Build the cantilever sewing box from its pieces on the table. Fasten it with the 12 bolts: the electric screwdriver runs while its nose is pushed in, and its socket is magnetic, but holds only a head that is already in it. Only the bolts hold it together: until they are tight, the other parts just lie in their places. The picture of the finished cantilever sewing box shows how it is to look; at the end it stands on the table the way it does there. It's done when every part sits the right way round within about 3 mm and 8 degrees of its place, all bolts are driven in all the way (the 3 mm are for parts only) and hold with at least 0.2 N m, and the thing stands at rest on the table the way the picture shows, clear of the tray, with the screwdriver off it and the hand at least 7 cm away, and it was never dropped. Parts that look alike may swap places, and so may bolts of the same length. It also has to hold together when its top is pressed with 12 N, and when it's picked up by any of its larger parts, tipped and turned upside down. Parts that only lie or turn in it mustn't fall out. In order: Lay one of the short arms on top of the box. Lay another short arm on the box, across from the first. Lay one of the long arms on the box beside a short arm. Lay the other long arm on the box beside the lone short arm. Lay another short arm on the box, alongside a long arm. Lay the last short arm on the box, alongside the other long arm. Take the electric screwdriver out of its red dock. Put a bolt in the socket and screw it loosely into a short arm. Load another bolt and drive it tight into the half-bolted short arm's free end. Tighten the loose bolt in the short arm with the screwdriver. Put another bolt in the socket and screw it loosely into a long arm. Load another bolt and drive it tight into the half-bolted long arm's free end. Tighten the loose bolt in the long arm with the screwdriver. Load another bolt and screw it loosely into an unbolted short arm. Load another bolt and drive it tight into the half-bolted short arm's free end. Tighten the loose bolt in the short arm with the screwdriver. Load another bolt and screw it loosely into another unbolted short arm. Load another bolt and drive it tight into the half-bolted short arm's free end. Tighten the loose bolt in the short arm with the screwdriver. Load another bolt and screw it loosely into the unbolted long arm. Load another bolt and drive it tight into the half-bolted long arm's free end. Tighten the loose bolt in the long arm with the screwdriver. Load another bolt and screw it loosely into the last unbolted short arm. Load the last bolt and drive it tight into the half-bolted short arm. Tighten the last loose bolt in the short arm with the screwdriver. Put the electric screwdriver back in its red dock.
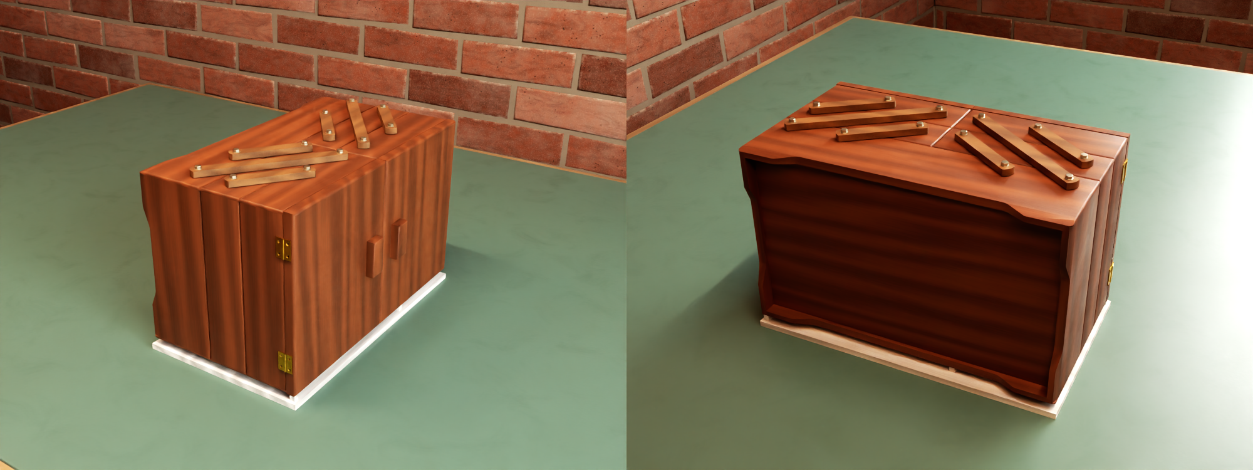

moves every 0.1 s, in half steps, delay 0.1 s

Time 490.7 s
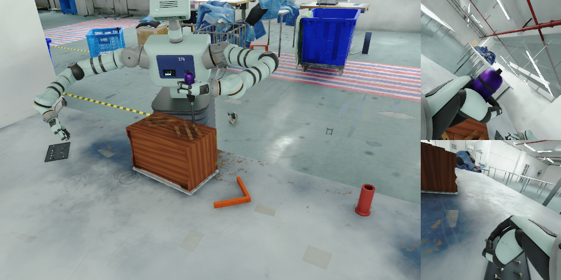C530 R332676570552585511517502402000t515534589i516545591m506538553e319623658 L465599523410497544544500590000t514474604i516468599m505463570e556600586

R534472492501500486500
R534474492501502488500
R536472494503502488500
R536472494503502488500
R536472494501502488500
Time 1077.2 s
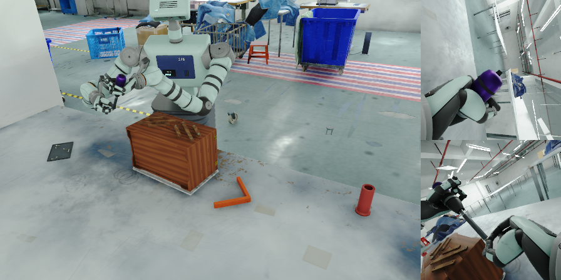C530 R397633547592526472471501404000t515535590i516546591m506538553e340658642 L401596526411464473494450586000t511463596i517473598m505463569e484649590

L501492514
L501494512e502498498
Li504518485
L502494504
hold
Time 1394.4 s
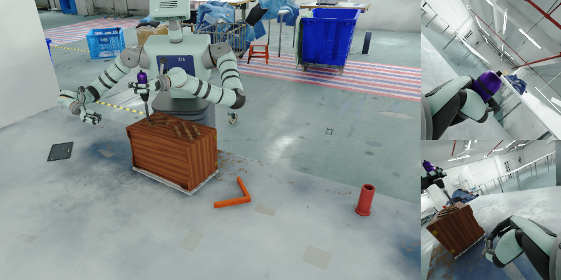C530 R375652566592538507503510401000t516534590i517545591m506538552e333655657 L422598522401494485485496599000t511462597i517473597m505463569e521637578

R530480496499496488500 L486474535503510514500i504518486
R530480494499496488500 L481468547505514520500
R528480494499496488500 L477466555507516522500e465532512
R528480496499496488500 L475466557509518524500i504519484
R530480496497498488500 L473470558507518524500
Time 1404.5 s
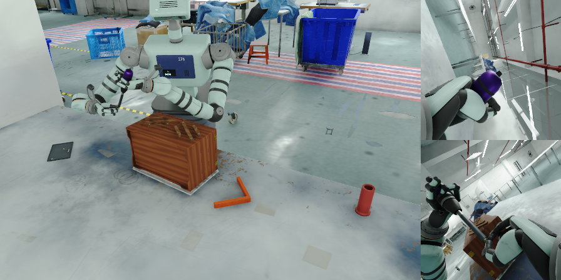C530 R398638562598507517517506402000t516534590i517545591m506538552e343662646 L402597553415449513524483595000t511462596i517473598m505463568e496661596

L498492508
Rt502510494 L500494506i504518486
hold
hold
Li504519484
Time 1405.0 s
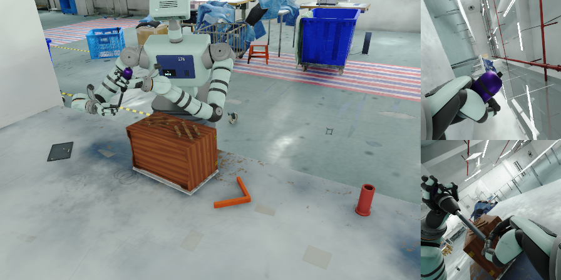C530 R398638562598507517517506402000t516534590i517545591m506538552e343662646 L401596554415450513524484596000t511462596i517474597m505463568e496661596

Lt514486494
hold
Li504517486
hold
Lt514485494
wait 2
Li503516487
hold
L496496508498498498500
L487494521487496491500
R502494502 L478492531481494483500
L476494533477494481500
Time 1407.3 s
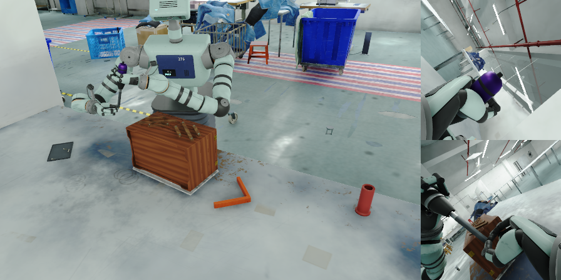C530 R398638562598507517517506402000t516534590i517544590m506538552e343662646 L396596566418468547547509588000t511463596i517474597m505463568e509641580

L517498513484558503500e531350444
L517498511486552501500
L513498509492532498500t514485493
hold
Ri501491494
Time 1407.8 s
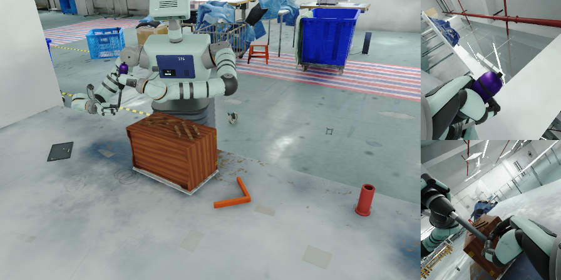C530 R398638562598507517517506402000t516534590i517544590m506538552e343662646 L399596569440473575574516565000t511462596i517474597m505463569e512618572

Rt502511493
hold
hold
hold
hold
Rt501508495i500493496
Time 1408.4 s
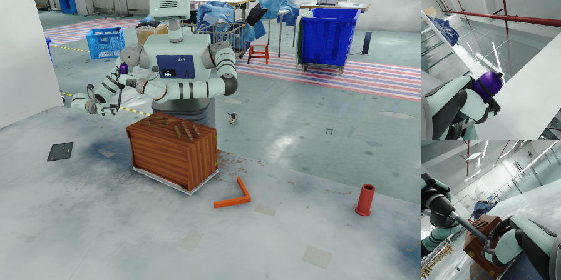C530 R398638562598507517517506402000t516534590i517544590m506538552e343662646 L399596569440473575574517565000t511462596i517474597m505463569e512617572

Rt500503499i500498499
Rt500499500i499502501 Li503516488
Rt499492501i497508501m500499504
Ri498508501m500498506
Rt499493501i498507501m500499507 L502494502498500502500i504518486
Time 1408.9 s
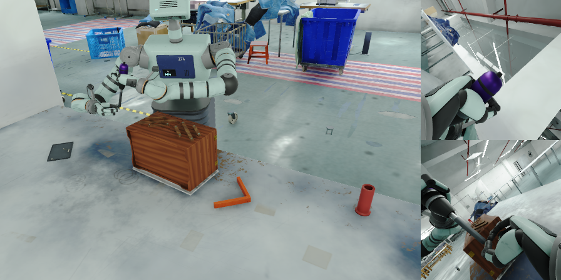C530 R398638562598507517517506402000t516530590i517548591m506537555e343662646 L399596569440473575574516565000t511462596i517473598m505463569e512617572

Rm500500506 Lt514485494i504518485
Rt499499500
Rm499500503
Lt514485493i503517487
hold
hold
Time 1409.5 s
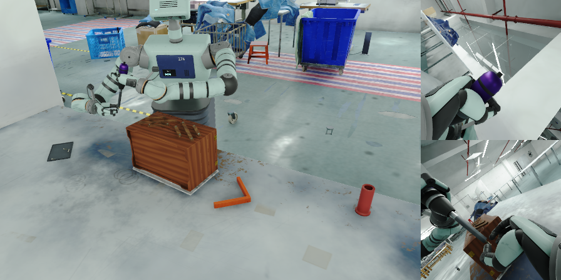C530 R398638562598507517517506402005t515527590i515552591m505536562e343662646 L399596568440473575574517565000t511462596i517473598m505463569e512618572

Li504519485
Li504519484
hold
hold
Li504517486
hold
hold
Li503517487
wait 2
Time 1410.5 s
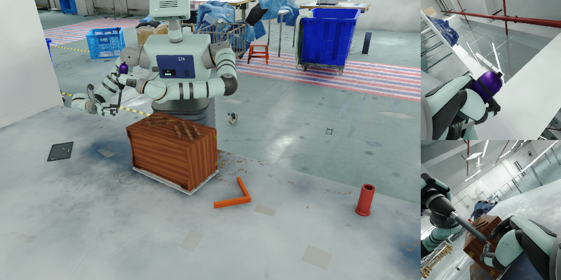C530 R398638562598507517517506402005t515527590i515552591m505536562e343662646 L399596568440473575574517565000t511462596i517473598m505463569e512618572

Lt514485494i504519485
R496496502 L504492504i504519484
R488494499498500502500 L506486504
R479492489494500508500 L508474500498498496500
R477490477491502515500 L514464491500494494500i504518486
R488486463487502521500 L523460475499486490500i504517486
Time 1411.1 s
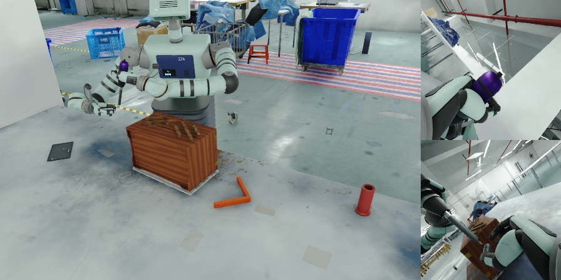C530 R393637559598513516516503401005t515527590i515552591m505536562e341659643 L400592567438474574573515567000t511462597i517474597m505463569e514614571

R503486450484502529500 L530458458499480486500
R519484443482504531500 L537466442501478484500i504518485
R531482442482504533500 L538476432501476482500i504517486
R537482444482504533500 L536490430501474482500
R541484446480506533500 L534504428501474482500
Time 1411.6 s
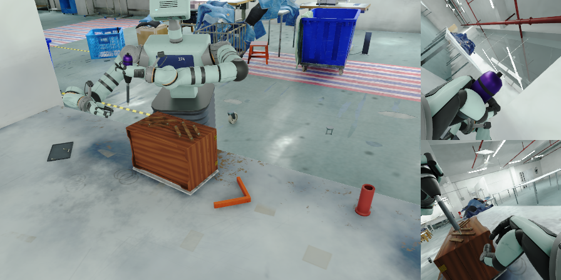C530 R397635543590542510515491402005t515527590i515552591m505536562e343651627 L409586550420484558558504581000t511462597i517474597m505463569e524600572

R543484448480506533500e529480440 L528516434501476482500i503517487
R545484449480504533500 L519526449499480484500
R545486451482504533500 L510530465499484488500
R544488456482504529500 L505530482500490492500i504519485
R534490466485504521500 L502520496500494496500i504519484
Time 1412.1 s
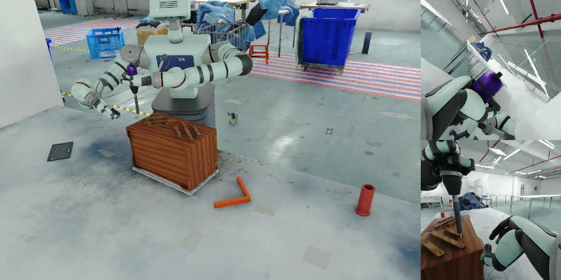C530 R408634528574568498517478404005t515527590i515552591m505536562e350645612 L413594536411493544544497590000t511462596i517473598m505463569e527597573

R525492479491502515500 L500510502
R514494493494502508500
R504494500 Li504518486
L500496506
hold
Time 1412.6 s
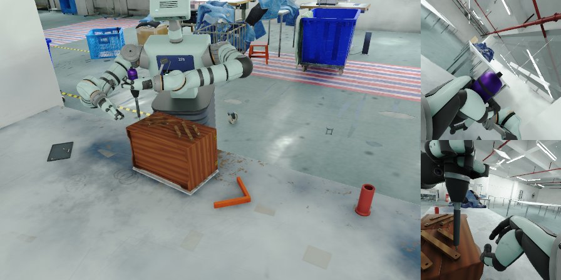C530 R411633524569572493517475405005t515527590i515552591m505536562e352643609 L413596536410494543543497590000t511462596i517473598m505463569e527599573

Li504519484
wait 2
Li504518486
Li504517486
hold
Li504518485
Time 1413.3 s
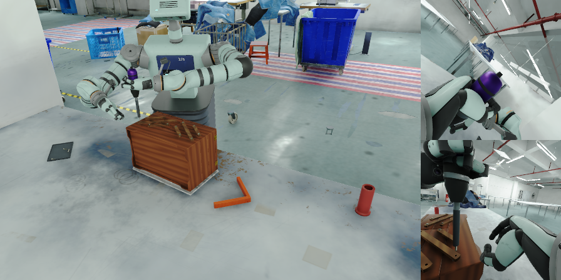C530 R411633524569572493517475405005t515527590i515552591m505536562e352643609 L413596536410494543543497590000t511462597i517474597m505463569e527599573

Li504517486
hold
hold
Li503517487
hold
hold
Li504519485
Li504519484
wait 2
Li504518485
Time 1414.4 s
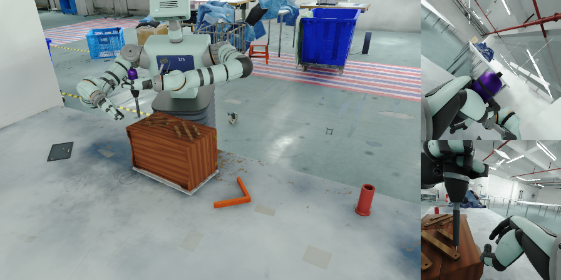C530 R411633524569572493517475405005t515527590i515552591m505536562e352643609 L413596536410494543543497590000t511462597i517474597m505463569e527599573

Li504517486
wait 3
Li503517487
hold
hold
Li504519485
Li504519484
hold
hold
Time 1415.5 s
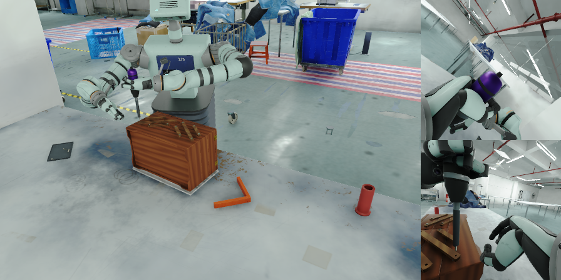C530 R411633524569572493517475405005t515527590i515552591m505536562e352643609 L413596536410494543543497590000t511462597i517474597m505463569e527599573

Li504518486
hold
hold
Li504519484
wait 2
Li504518486
Li504517486
hold
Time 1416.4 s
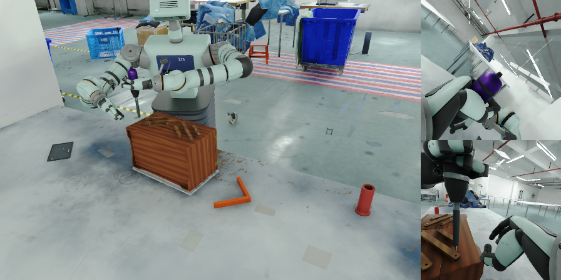C530 R411633524569572493517475405005t515527590i515552591m505536562e352643609 L413596536410494543543497590000t511462597i517474597m505463569e527599573

Li504518485
Li504517486
hold
hold
Li503517487
hold
hold
Li504519485
Li504519484
hold
hold
Li504518485
Li504517486
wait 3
Li503517487
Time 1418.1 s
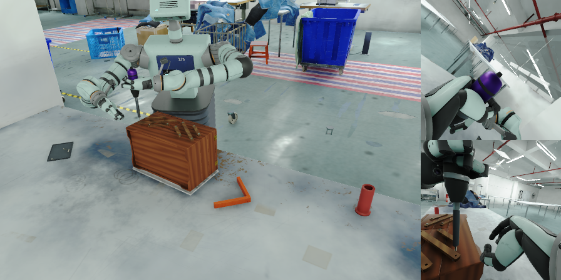C530 R411633524569572493517475405005t515527590i515552591m505536562e352643609 L413596536410494543543497590000t511462597i517474597m505463569e527599573

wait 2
Li504519485
Li504519484
L500498504
L500504504
L500510504i504518486
L500506504
L500500504
